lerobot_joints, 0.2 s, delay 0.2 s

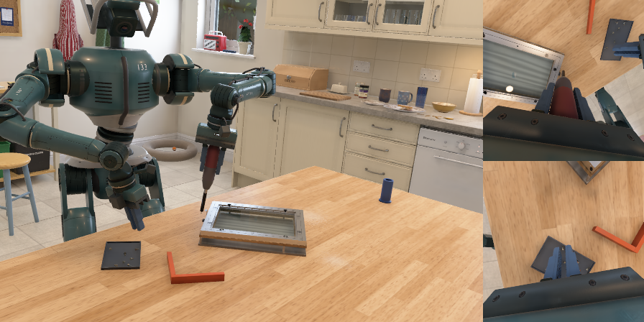R joints 75 29 -94 88 -93 64 -58, 478 -54 78, -1 30 -95, 90 42 12, 10. L joints 96 40 -96 95 101 -84 26, 474 156 220, -7 -11 -99, -46 -88 13, 35. Torso joints 400. Base. Camera 1623 -395 614, -84 47 -28, 47 88 7
{"right_j1.pos": 74.7, "right_j2.pos": 29.3, "right_j3.pos": -93.6, "right_j4.pos": 88.3, "right_j5.pos": -93.2, "right_j6.pos": 63.9, "right_j7.pos": -58.2, "right_grip.pos": 9, "left_j1.pos": 95.8, "left_j2.pos": 40.0, "left_j3.pos": -96.0, "left_j4.pos": 95.2, "left_j5.pos": 101.4, "left_j6.pos": -84.4, "left_j7.pos": 26.3, "left_grip.pos": 32, "t1.pos": 399.8, "forward.pos": 0.0, "left.pos": 0.0, "turn_left.pos": 0.0}

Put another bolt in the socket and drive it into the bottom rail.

{"right_j1.pos": 76.3, "right_j2.pos": 26.9, "right_j3.pos": -95.2, "right_j4.pos": 84.2, "right_j5.pos": -92.8, "right_j6.pos": 68.4, "right_j7.pos": -75.2, "right_grip.pos": 9, "left_j1.pos": 96.6, "left_j2.pos": 40.3, "left_j3.pos": -98.4, "left_j4.pos": 100.1, "left_j5.pos": 94.5, "left_j6.pos": -85.1, "left_j7.pos": 26.1, "left_grip.pos": 1, "t1.pos": 399.9, "forward.pos": 0.1, "left.pos": -0.3, "turn_left.pos": 0.0}
